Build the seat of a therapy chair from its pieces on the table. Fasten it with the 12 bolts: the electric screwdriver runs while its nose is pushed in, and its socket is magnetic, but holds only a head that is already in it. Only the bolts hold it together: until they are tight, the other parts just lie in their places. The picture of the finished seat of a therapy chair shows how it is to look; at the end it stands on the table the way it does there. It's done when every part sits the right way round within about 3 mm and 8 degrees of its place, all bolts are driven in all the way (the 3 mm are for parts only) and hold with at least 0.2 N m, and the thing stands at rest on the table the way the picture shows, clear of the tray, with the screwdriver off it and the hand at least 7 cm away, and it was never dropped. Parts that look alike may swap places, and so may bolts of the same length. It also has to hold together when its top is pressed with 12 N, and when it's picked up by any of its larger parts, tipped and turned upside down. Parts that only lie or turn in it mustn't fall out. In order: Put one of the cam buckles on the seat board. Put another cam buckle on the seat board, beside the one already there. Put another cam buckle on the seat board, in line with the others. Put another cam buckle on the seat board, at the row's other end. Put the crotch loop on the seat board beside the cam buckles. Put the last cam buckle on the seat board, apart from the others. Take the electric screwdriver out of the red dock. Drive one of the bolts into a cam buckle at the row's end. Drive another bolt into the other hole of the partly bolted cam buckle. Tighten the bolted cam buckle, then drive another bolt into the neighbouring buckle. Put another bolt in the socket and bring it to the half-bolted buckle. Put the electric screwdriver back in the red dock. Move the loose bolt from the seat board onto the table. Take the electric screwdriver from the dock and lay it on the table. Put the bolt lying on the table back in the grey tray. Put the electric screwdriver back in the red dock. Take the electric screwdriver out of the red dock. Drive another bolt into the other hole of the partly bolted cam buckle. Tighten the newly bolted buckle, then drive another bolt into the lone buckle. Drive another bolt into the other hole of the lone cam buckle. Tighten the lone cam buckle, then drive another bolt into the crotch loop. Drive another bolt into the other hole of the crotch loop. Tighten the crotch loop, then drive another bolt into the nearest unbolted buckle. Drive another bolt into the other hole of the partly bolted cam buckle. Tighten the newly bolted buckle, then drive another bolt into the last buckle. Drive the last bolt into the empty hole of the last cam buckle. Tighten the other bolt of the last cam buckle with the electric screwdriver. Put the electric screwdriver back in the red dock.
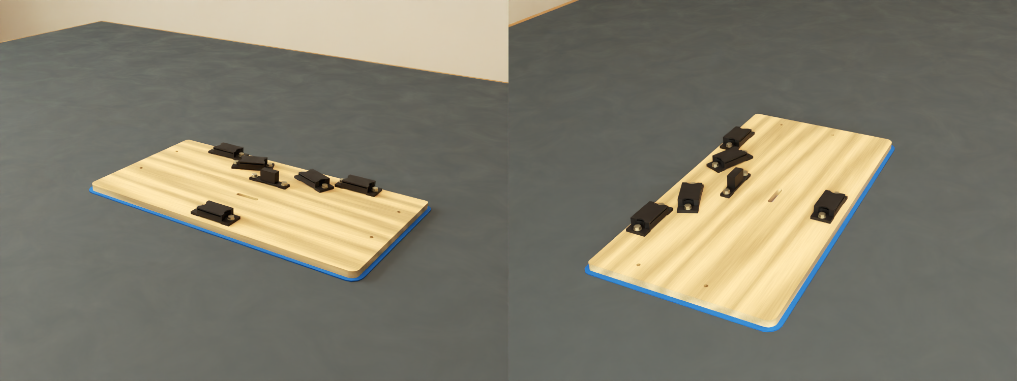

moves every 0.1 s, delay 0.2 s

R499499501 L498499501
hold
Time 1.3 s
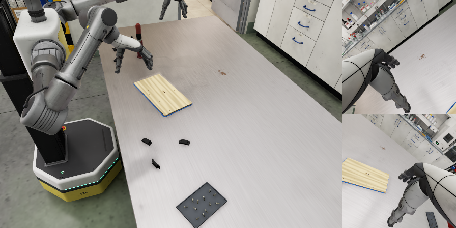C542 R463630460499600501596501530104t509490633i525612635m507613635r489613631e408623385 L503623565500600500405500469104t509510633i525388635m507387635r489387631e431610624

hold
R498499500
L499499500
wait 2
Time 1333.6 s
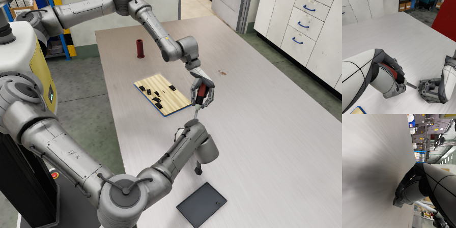C542 R521696425535567565412500547000t519545622i520556623m507548570r489545562e472633321 L529665446473580447404473507019t515470634i526434634m507434635r489453560e450589526

Rt498504499 L495509494t491469488
Rt498504498 L495509494t491469488
Rt498504498 L496507495t491469488
Rt498504498 L496505496t491469488
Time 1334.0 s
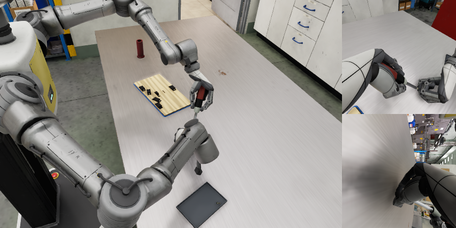C542 R521696425535567565412500547000t519546622i520557623m507548570r489545562e472633321 L528669444473580447404473507019t515470634i526434634m507434635r489453560e451590525

Rt498504498 L497503497t491469488
Rt498504498 L497503498t491469488
Rt498504499 L497503498t491469488e502503495
Rt498504499e502500503 L498503498t491469488
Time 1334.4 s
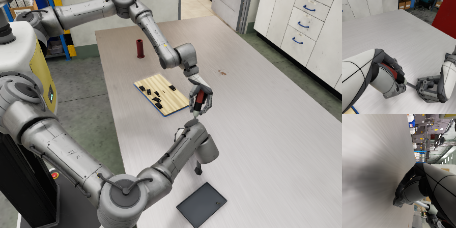C542 R521696425535567565412500547000t519546622i520556623m507548570r489545562e472633321 L527672442473580447404473507019t515470634i526434634m507434635r489453560e452591524

Rt498504499 L498502498t491469488
R499497501t498504498i501495497 L497502497t491469488
Rt498504498 L497503497t491469488
Rt498504498 L497502497t491469488
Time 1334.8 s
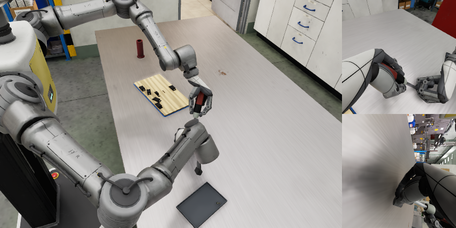C542 R521697424535567565412500547000t519546623i520557623m507548570r489545562e472633321 L527673441473580447404473507019t515470634i526435634m507434635r489453560e452591523

Rt498504498 L497503497t491469488
Rt498504499 Lt491469488
Rt498505499i500495498 L496502498t491469488
Rt498505499 Lt491469488
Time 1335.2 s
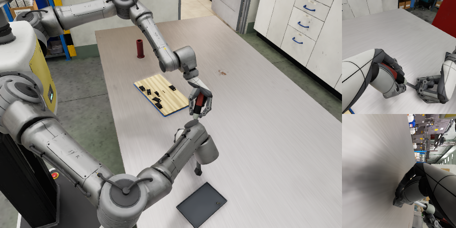C542 R521697424535567565412500547000t519545622i520556623m507548570r489545562e472633321 L527674441473580447404473507019t515470634i526435634m507434635r489453560e452591522

Rt498505498 Lt491469488
Rt500505498 L498499499t491469488
Rt501505498 L498497501t491469488
L498497501t491469488
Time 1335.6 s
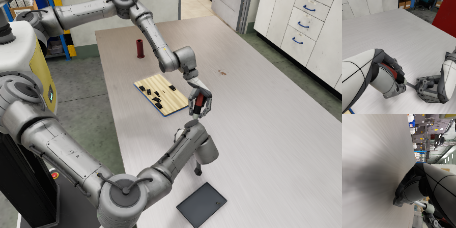C542 R521697424535568565412500547000t519546623i520556624m507548570r489545562e471633321 L527674441474581447404473507019t515470634i526435634m507434635r489453560e452591522

L498497501t491469488i497515494
L498497501t491469488
L499495502t491469488
L500492504t491469488
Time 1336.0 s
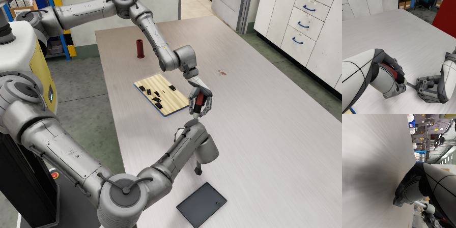C542 R521696424535567565412500547000t519546623i520556624m507548570r489545562e472632321 L527673441473580447404473507019t515470634i526435634m507434635r489453560e452591523

L501489507t491469488
L502484511t491469488
Ri501494497 L504478515t491469488
Rt500503498i500496498m500500502r500500502 L505474517t491469488
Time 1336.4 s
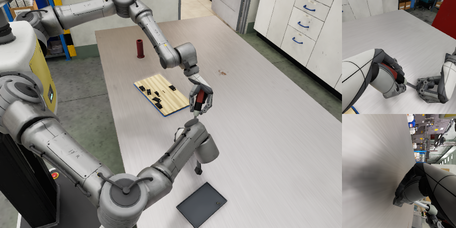C542 R521696424535567565412500547000t519546623i520556624m507548570r489545562e472632321 L528669444474580447404473507019t515470634i526435634m507434635r489453560e451589525

Rm500499503r500499503 L505474517t491469488
Ri501496498m500499504r500499504 L504479514t491469488
Rt501504498i501495498 L502485509t491469488
Rt500505498m500501500r500501500 L500492504t491469488
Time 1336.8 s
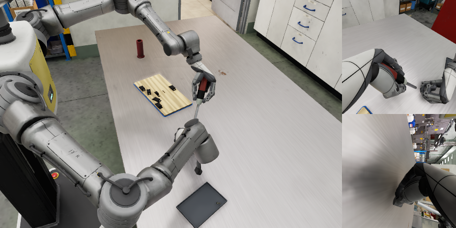C542 R521696425535567565412500547000t519546622i520556624m507547572r489544565e472632321 L530659451474581447404473507019t515470634i526435634m507434635r489453560e449587529

Rm500501498r500501498 Lt491469488
Rt500504499 Lt491469488
R499499501i500496498 Lt491469488
Rt500503499i500497498m500500501r500500501 Lt491469488
